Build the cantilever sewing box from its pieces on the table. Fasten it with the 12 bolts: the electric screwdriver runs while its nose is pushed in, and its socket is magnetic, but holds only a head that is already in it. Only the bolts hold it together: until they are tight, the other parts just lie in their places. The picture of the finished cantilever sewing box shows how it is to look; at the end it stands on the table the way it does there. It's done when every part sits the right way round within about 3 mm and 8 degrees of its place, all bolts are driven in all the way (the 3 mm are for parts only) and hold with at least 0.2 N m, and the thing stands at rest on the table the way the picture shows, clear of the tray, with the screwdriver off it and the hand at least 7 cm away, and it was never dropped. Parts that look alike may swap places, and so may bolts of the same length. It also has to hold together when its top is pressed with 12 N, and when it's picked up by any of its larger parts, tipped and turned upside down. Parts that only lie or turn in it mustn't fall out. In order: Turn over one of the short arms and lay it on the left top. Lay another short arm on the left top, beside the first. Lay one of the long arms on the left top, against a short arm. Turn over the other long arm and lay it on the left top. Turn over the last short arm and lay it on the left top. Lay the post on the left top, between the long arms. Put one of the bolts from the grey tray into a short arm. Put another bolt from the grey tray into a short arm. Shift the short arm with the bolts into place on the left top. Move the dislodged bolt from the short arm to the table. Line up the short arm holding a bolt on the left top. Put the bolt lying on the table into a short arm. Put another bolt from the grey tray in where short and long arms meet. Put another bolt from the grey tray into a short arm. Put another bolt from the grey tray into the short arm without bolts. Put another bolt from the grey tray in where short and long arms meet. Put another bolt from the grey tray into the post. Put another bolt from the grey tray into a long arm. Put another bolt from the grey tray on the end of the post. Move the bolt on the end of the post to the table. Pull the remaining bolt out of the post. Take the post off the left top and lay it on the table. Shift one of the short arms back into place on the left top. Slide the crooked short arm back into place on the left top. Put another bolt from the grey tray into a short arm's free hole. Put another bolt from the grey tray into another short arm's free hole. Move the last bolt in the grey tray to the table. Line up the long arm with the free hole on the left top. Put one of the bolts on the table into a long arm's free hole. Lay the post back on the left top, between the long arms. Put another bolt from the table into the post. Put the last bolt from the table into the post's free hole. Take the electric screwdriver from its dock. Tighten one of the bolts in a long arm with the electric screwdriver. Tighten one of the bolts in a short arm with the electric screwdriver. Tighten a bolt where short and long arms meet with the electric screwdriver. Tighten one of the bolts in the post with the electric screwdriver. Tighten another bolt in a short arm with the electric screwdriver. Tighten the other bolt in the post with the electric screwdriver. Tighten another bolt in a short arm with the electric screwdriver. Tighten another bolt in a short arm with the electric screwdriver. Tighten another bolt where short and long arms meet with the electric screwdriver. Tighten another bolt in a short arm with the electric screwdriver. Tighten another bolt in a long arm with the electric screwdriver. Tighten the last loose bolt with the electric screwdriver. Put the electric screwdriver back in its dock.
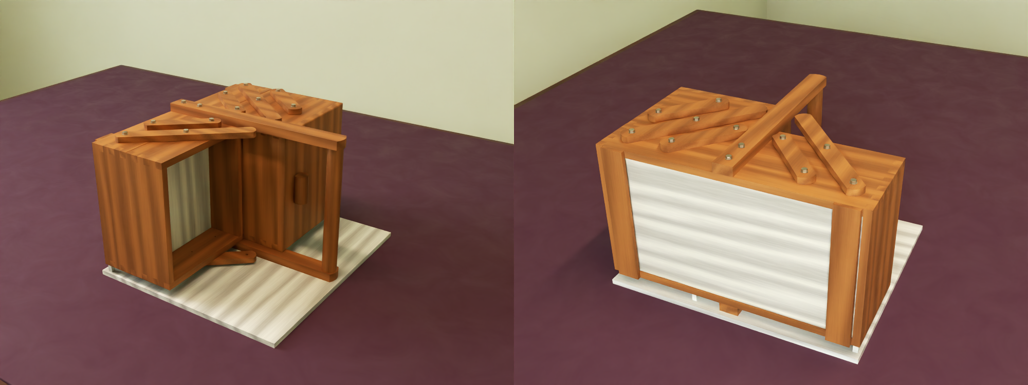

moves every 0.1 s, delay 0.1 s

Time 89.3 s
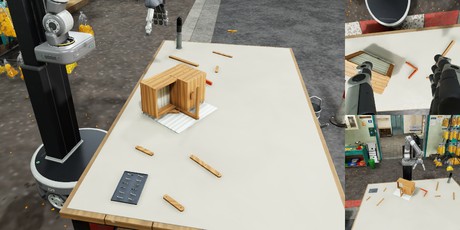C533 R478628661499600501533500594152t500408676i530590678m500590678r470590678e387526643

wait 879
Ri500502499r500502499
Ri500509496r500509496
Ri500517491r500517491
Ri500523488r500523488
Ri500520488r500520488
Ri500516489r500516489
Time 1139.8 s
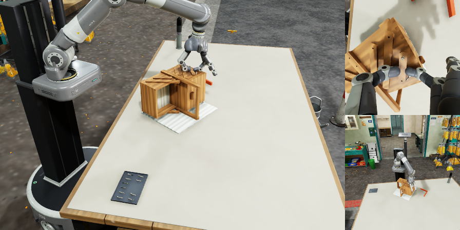C533 R526668605487599498597513521011t500483658i530613666m500516660r470613666e441572591

hold
hold
hold
hold
hold
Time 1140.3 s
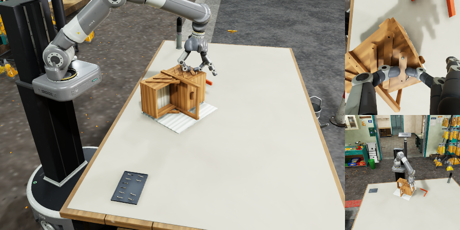C533 R526668605487599498597513521010t500483658i530613666m500516660r470613666e441572591

hold
hold
hold
hold
hold
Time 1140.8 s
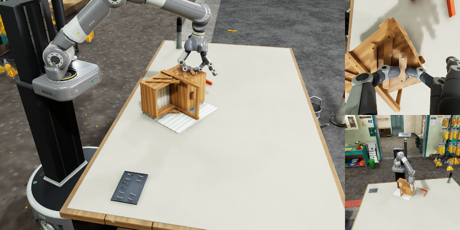C533 R526668605487599498597513521010t500483658i530613666m500516660r470613666e441572591

hold
hold
hold
hold
hold
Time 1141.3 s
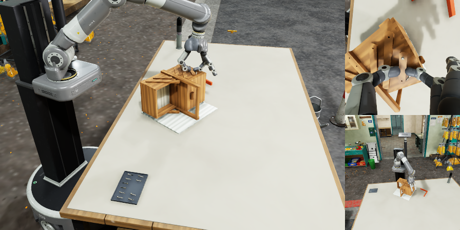C533 R526668605487599498597513521010t500483658i530613666m500516660r470613666e441572591

hold
hold
hold
hold
hold
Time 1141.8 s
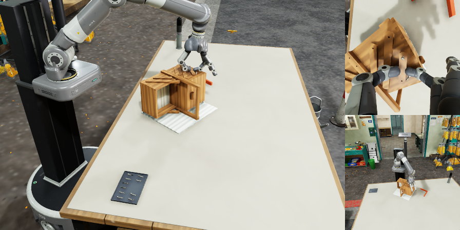C533 R526668605487599498597513521010t500483658i530613666m500516660r470613666e441572591

hold
hold
hold
hold
hold
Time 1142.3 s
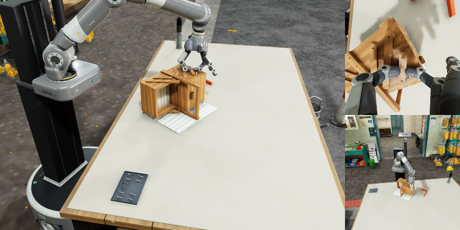C533 R526668605487599498597513521010t500483658i530613666m500516660r470613666e441572591

hold
hold
hold
hold
hold
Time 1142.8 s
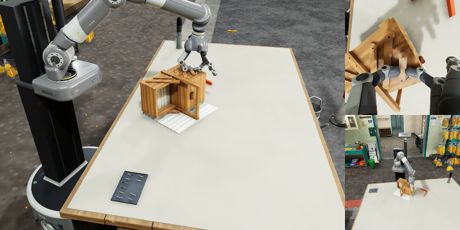C533 R526668605487599498597513521010t500483658i530613666m500516660r470613666e441572591

hold
hold
hold
hold
hold
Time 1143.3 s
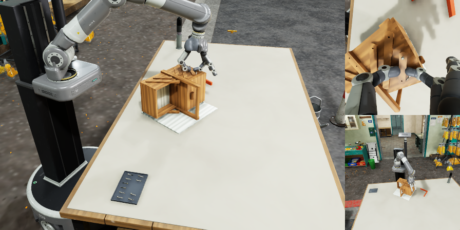C533 R526668605487599498597513521010t500483658i530613666m500516660r470613666e441572591

hold
hold
hold
hold
hold
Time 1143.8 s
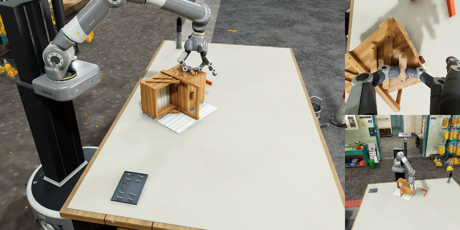C533 R526668605487599498597513521010t500483658i530613666m500516660r470613666e441572591

hold
hold
hold
hold
hold
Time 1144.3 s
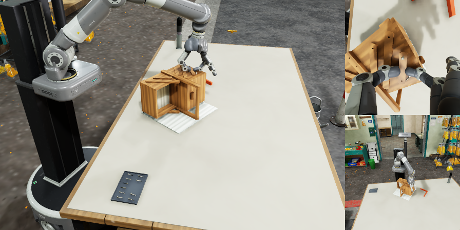C533 R526668605487599498597513521010t500483658i530613666m500516660r470613666e441572591

hold
hold
hold
hold
hold
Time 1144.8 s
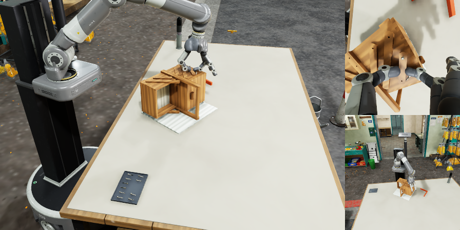C533 R526668605487599498597513521010t500483658i530613666m500516660r470613666e441572591

hold
hold
hold
hold
hold
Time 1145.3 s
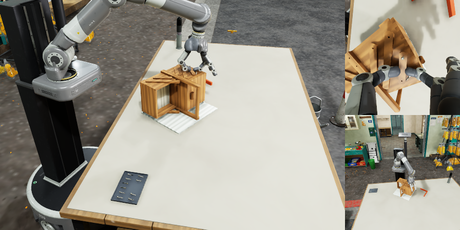C533 R526668605487599498597513521010t500483658i530613666m500516660r470613666e441572591

hold
hold
hold
hold
hold
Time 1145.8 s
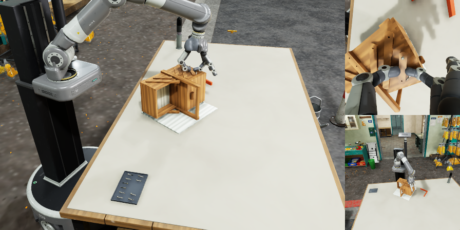C533 R526668605487599498597513521010t500483658i530613666m500516660r470613666e441572591

hold
hold
hold
hold
hold
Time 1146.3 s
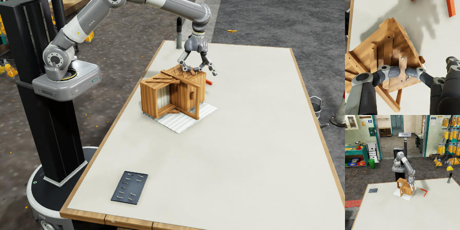C533 R526668605487599498597513521010t500483658i530613666m500516660r470613666e441572591

hold
hold
hold
hold
hold
hold
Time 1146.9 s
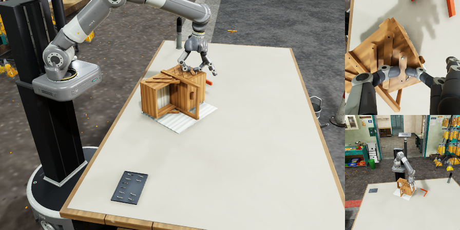C533 R526668605487599498597513521010t500483658i530613666m500516660r470613666e441572591

hold
hold
hold
hold
hold
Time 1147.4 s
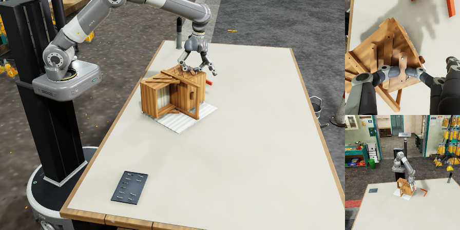C533 R526668605487599498597513521010t500483658i530613666m500516660r470613666e441572591

hold
hold
hold
hold
hold
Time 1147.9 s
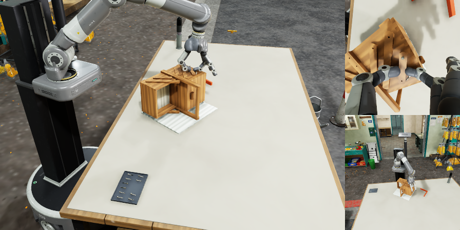C533 R526668605487599498597513521010t500483658i530613666m500516660r470613666e441572591

hold
hold
hold
hold
hold
